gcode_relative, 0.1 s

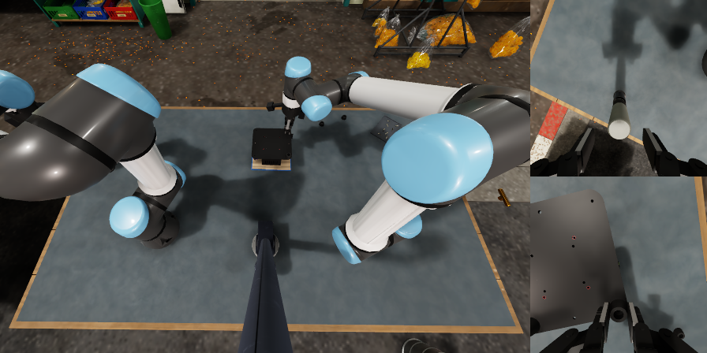R 465 -94 136, 0 0 -100, 97 -24 0, 23. L 334 713 254, 1 0 -100, -88 -47 -1, 63. Camera -99 1 842, 43 0 -90, 1 -100 0

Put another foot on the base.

T1 G91 G1 X0.0 Y0.0 Z0.0 A0.0 B0.0 C0.3 S38.3
